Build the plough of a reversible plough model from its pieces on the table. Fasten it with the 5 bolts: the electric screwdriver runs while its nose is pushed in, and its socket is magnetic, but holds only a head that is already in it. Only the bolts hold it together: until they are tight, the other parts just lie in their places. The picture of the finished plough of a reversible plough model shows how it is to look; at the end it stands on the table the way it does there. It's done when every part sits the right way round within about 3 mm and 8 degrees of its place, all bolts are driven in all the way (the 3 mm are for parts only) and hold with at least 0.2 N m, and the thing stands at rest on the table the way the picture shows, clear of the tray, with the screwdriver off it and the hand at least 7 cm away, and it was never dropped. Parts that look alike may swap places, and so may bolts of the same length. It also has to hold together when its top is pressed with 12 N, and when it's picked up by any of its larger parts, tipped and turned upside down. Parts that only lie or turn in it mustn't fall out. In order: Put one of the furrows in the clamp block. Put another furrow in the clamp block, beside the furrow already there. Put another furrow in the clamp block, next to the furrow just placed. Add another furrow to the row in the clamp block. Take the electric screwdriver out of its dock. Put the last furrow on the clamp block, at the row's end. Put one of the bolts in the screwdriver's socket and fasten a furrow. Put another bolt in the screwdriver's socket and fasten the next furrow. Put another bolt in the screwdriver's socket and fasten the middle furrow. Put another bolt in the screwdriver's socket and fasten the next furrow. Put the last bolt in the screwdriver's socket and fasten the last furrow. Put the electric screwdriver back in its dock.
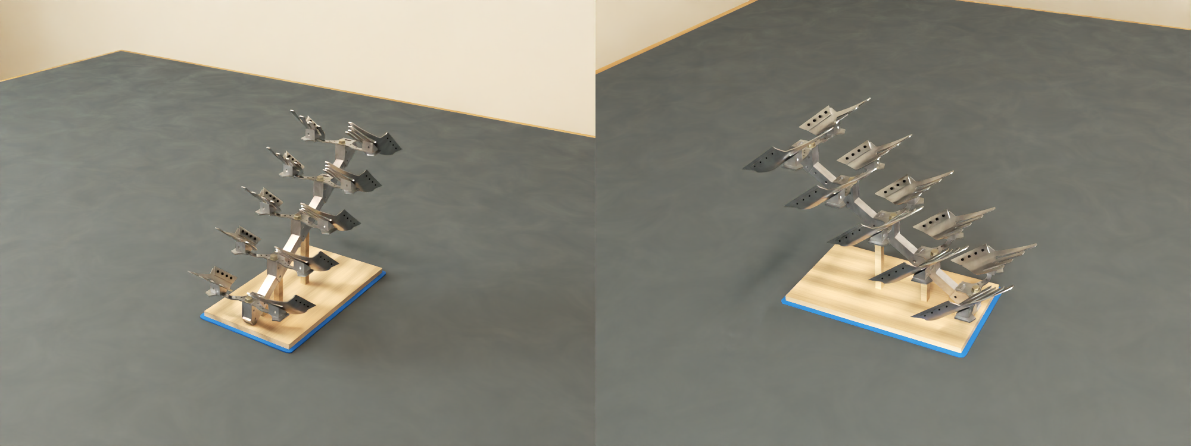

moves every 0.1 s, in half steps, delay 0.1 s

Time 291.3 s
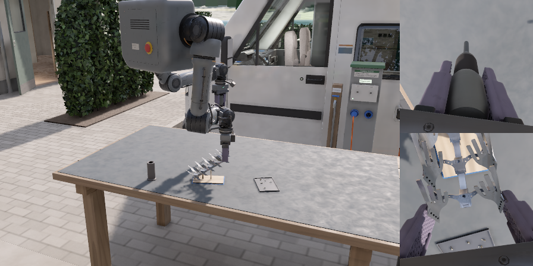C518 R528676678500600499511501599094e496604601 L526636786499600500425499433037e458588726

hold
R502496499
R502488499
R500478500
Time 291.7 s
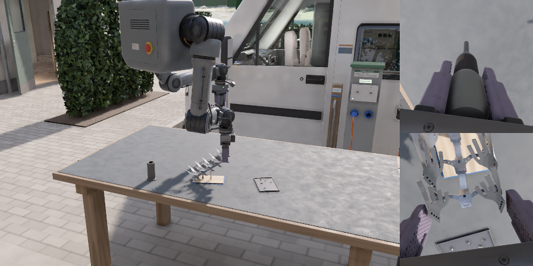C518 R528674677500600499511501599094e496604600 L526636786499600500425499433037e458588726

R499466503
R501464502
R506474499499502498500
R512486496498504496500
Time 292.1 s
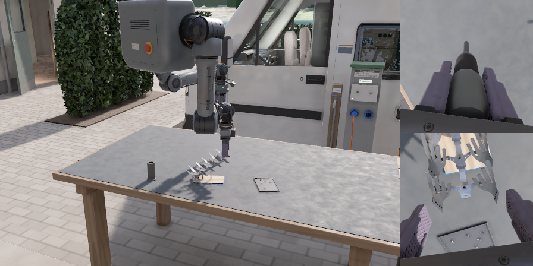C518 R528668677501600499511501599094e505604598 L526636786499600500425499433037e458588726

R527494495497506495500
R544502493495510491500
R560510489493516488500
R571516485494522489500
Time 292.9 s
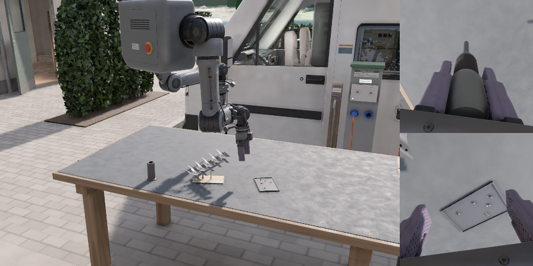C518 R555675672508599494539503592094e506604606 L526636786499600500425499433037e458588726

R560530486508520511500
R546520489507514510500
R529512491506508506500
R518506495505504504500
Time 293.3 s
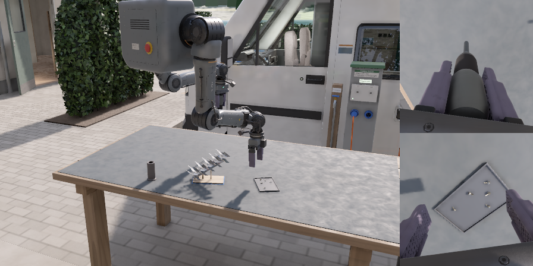C518 R566680669500600498549501587094e503603615 L526636786499600500425499433037e458588726

R509502500
hold
hold
hold
hold
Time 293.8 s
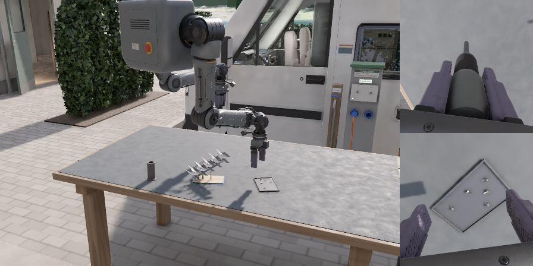C518 R567680669499600499550501587094e503603616 L526636786499600500425499433037e458588726

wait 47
R500500500500498500460
R501500502500492500460
R503500501500480500460
R504502503500466500500
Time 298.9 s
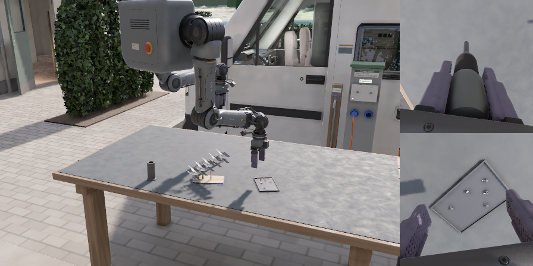C518 R567680669499600499543501590094e503603615 L526636786499600500425499433037e458588726

R504504503500454500500
R504506500500442500500
R506506499500434500460
R505506502500430500460
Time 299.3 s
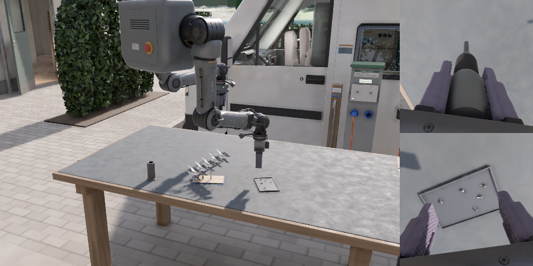C518 R568681669499600499501501600062e505604612 L526636786499600500425499433037e458588726

R506506503503428501460
R507508501503428501462
R506508499500428500500
R506508499500428500500
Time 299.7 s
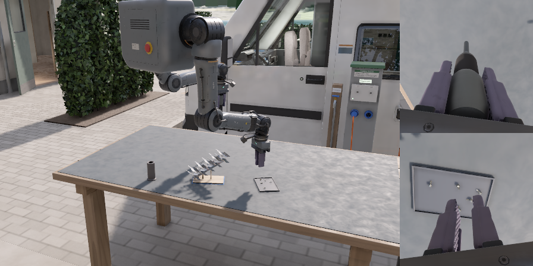C518 R569683669500600499448501585008e507604609 L526636786499600500425499433037e458588726

R507506501500428500500
R507506501500428500500
R507506501500428500500
R505508502501428502500
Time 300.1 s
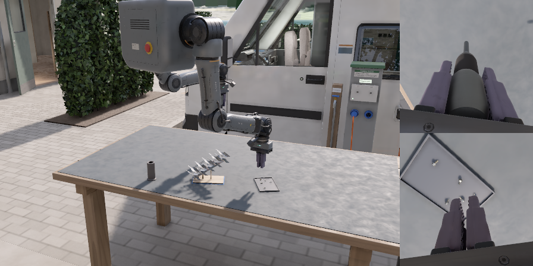C518 R571684669500600499411501545009e511604606 L526636786499600500425499433037e458588726

R505508502501428502500
R504508500500428500500
R504508500502428499500
R504508503501428502500
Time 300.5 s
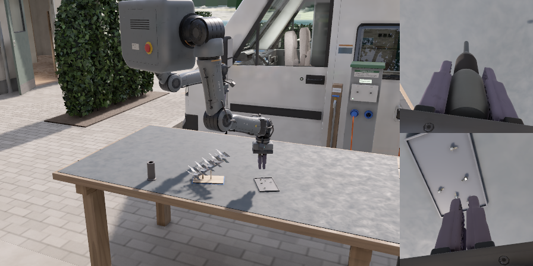C518 R572686670501600499401501490009e517603605 L526636786499600500425499433037e458588726

R505508502501428502500
R506508499500428500500
R505508497500428500500
R503510501501428502500
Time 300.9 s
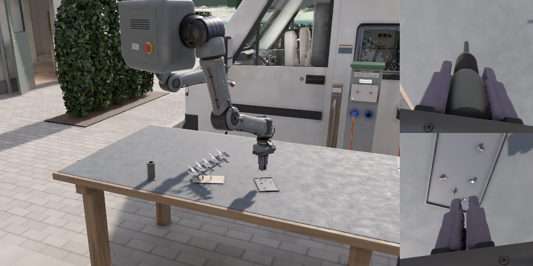C518 R573688669501600499421500438009e525602603 L526636786499600500425499433037e458588726

R504510503501428502500
R504508500500428500500
R504508500502428499500
R504510500501430502500
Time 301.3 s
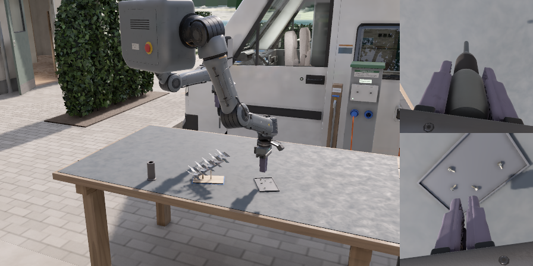C518 R574690670501600500466500406009e534599602 L526636786499600500425499433037e458588726

R504510500501428502500e536486503
R505508502500428500500
R504508500500428500500
R505508502500428500500
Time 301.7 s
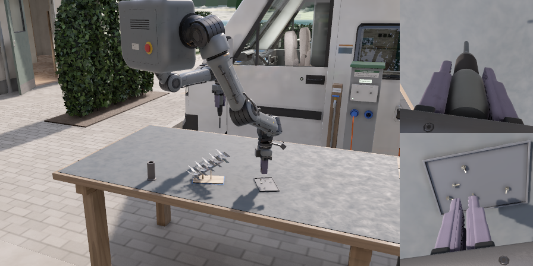C518 R575692670500600500521500402009e543595603 L526636786499600500425499433037e458588726

R507508501501428502500
R505508502501428502500
R505506502502428499500
R503508501502428499500
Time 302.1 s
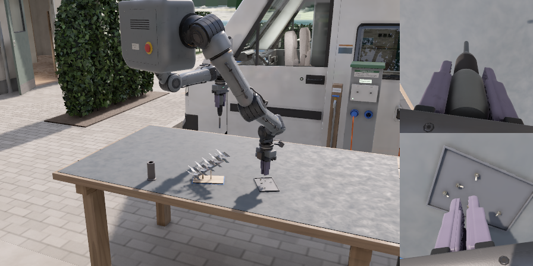C518 R576694670500600500570500428009e550591605 L526636786499600500425499433037e458588726

R503508501500428500500e520486512
R503508501500428500500
R503508501501432502500
R504508500500440500500
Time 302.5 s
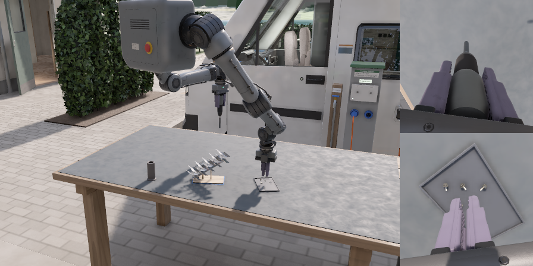C518 R576696670500600500597501475009e555588608 L526636786499600500425499433037e458588726

R504508500500450500500
R501512502500462500500
R501518502500476500500
R499524503500488500500
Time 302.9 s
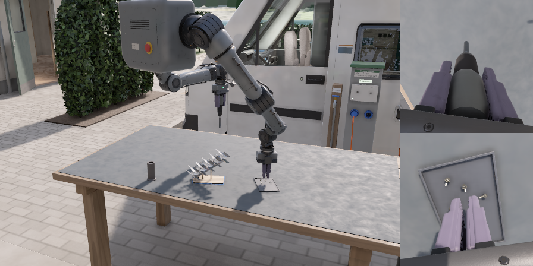C518 R577699670500600500600500505009e557586611 L526636786499600500425499433037e458588726

R500522500500494500500
R500514500
R503508501
hold
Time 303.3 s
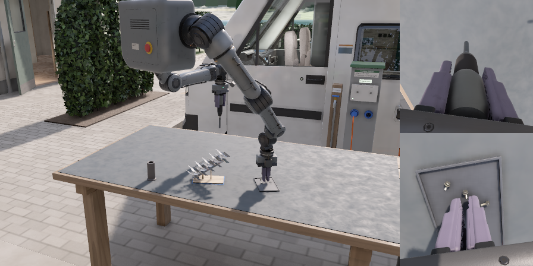C518 R577703670500600500600500508009e556586614 L526636786499600500425499433037e458588726

hold
hold
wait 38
R500500500500502500500
R499502498500504500500
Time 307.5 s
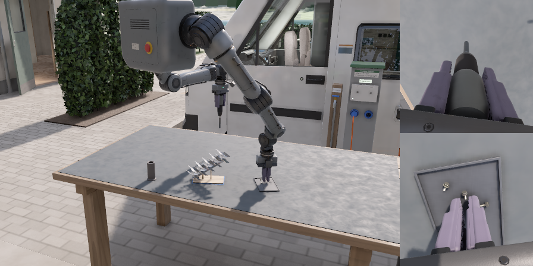C518 R577703670500600500600500508009e556586614 L526636786499600500425499433037e458588726

R499506498501506502500
R501508497
R502508499
R501506502
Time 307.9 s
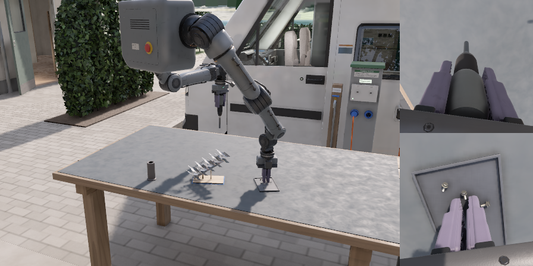C518 R577704669499600500600501505009e555587615 L526636786499600500425499433037e458588726

R501506502
hold
R500504500
hold
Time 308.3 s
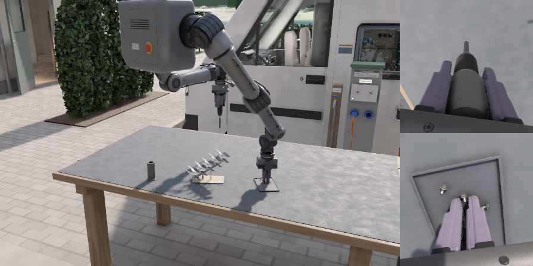C518 R577705670499600500600501505008e554587616 L526636786499600500425499433037e458588726

hold
R500504500500500500492
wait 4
R496504500500500500500
hold
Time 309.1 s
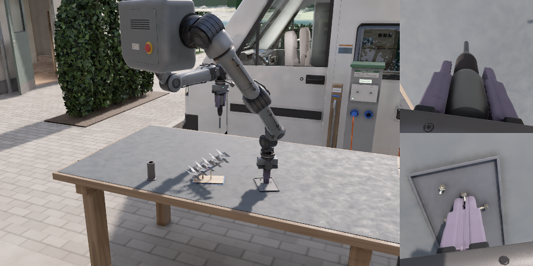C518 R578705670499600500600501505002e554587616 L526636786499600500425499433037e458588726

hold
hold
hold
hold
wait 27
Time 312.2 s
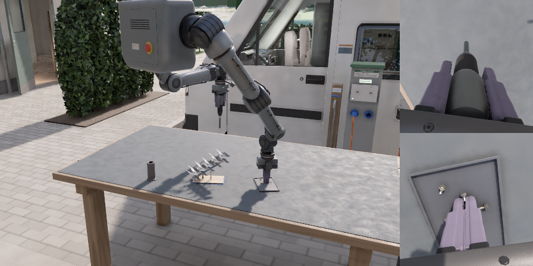C518 R578705670500600500600500504002e554587616 L526636786499600500425499433037e458588726

hold
hold
hold
hold
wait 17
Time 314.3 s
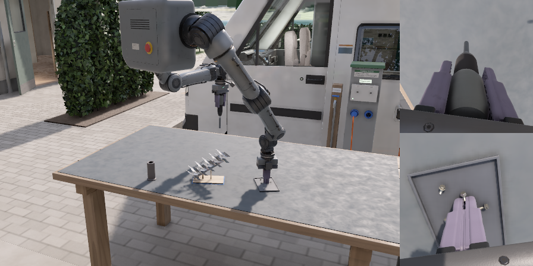C518 R578705670500600500600500504002e554587616 L526636786499600500425499433037e458588726

hold
hold
hold
hold
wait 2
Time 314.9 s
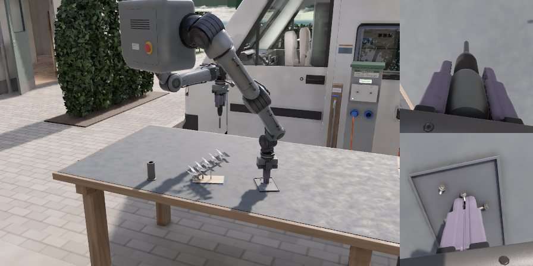C518 R578705670500600500600500504002e554587616 L526636786499600500425499433037e458588726

hold
hold
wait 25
R497502499
R496496500 L498498496502500499500
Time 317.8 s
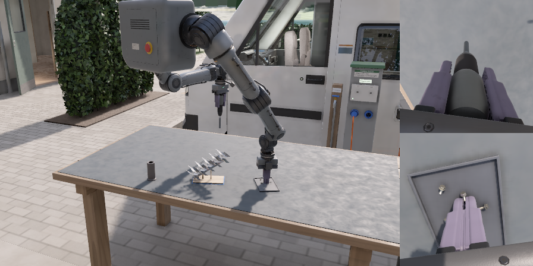C518 R578705670500600500600500504002e554587616 L526636786499600500425499433037e458588726

R496486500 L499498489505502497500
R499478498498506501500 L498502479511504494500
R501474497496510502500 L498504467515504490500
R500478500496520505500 L496506454520506487500
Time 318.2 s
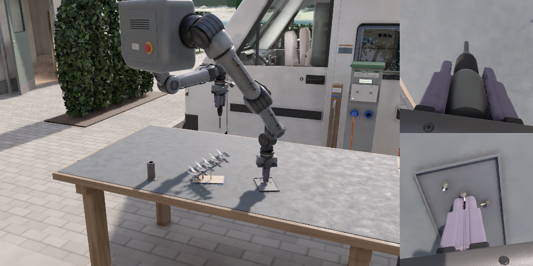C518 R577702670499600500600501502002e556586613 L526636783503600506424506435037e453593721

R499484503492534506500 L499508446523508483500
R498484505488548507500e487504527 L498508442523508479500
R496482509487558505500 L497506440524510476500
R495482507485566501500 L498506437520510474500
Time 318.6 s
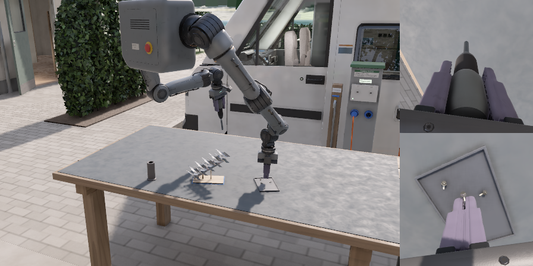C518 R577697670494600494596504472002e554587617 L525638771518596523423528442037e435601713

R496480509484570500500 L499508435516510471500
R498478508486572499500 L500510432511512469500
R498478508486572496500 L499514430506512469500
R497480506486572494500 L498512428503512467500e431504444
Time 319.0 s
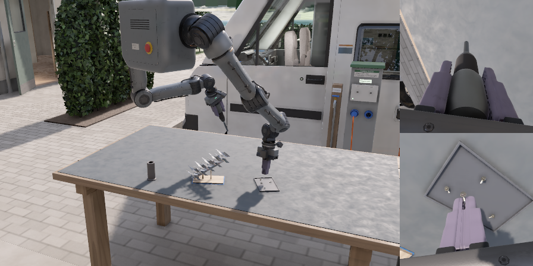C518 R576694672490599488573499431002e553587621 L525640758537588531427548452037e421603707

R498480508486572494500 L496508429498514467500
R497480511485572492500 L496510429495514469500e450496432
R499480512485572490500 L500514428490514469500
R499480512485572490500 L502516427487516471500
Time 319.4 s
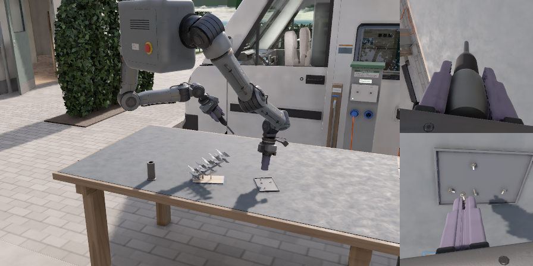C518 R576689673487598484525488404002e550588624 L524643742560576525436565458037e408603693

R499480514485572490500e480508513 L503516421485516472500
R499480514485572490500 L507516424483516473500
R495482512485572490500 L506514426480516475500
R498482513484570488500 L509512432479516477500e489498501
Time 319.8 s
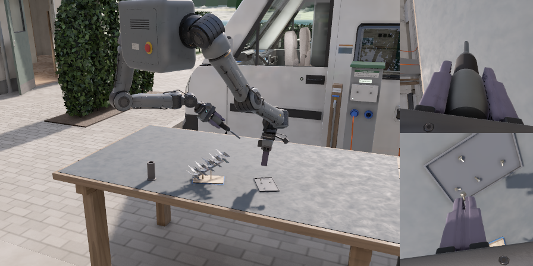C518 R575684676485597481463476410002e545590626 L525647723579560507448573457037e401601683

R499480512484570486500 L512512437480516479500
R499482514484570486500 L512508450484514483500
R499484514484570486500 L512508459487510489500
R500484516484570486500 L517508473491506491500
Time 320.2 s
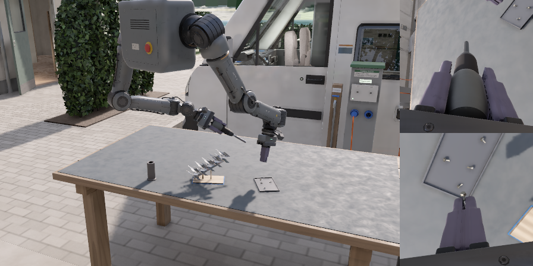C518 R574680679483596478420474446002e540592629 L527649710587548490453574452037e401601684

R500484516484570486500 L518508483494504494500
R500484516484570486500 L516508492
R498484517483570484500 L512504498
R498486517483570484500 L507502501
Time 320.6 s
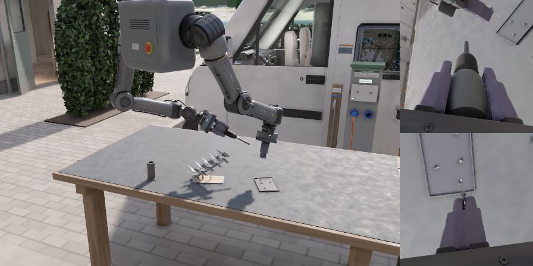C518 R574676682481595475402480499002e535593631 L531651707588545486455574450037e404602684

R497486520483570484500
R498488522482568483500
R498488522482568483500
R497490520483568482500
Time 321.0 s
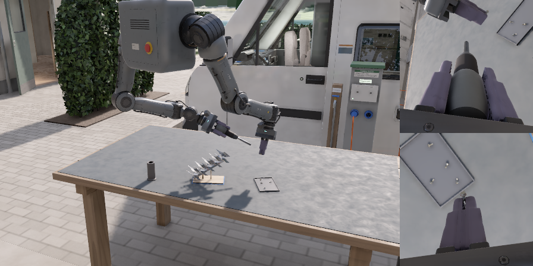C518 R573673687479594473415496552002e533593635 L532651707588545486455574450037e405602684

R497490520483570482500
R497492520482570483500
R498494522482568483500
R498496522481568481500
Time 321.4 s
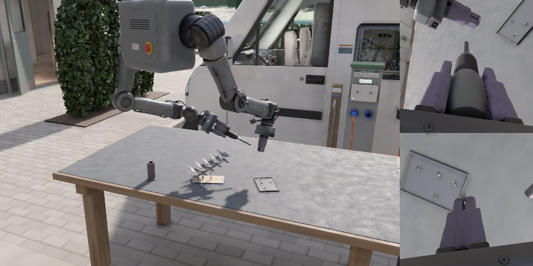C518 R572671690477593472448512585002e533592637 L532651707588545486455574450037e405602684

R498498522481568481500
R498500522481566481500
R498500522483564482500
R499500519484556483500
